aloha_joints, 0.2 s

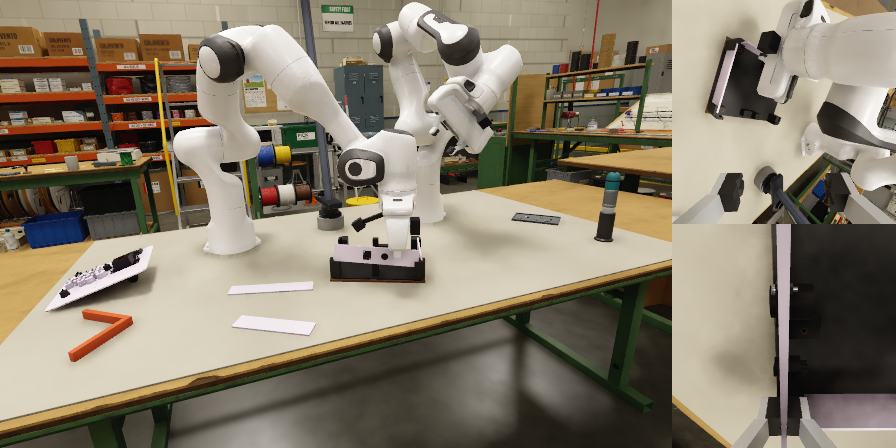R joints 10 33 29 118 -27 36 -185, 513 10 841, 0 -1 -100, -89 46 0, 3. L joints -15 -28 22 151 62 68 -27, 431 188 1087, -1 -70 -71, 0 -71 70, 60. Camera 1278 -384 1172, -91 29 -29, 32 95 -5
[-0.257, -0.489, 0.380, 2.632, 1.074, 1.193, -0.464, 0.76, 0.168, 0.581, 0.511, 2.056, -0.476, 0.631, -3.235, 0.04]

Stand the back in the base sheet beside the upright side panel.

[-0.257, -0.490, 0.379, 2.632, 1.075, 1.193, -0.466, 0.76, 0.173, 0.596, 0.501, 2.058, -0.489, 0.605, -3.227, 0.00]
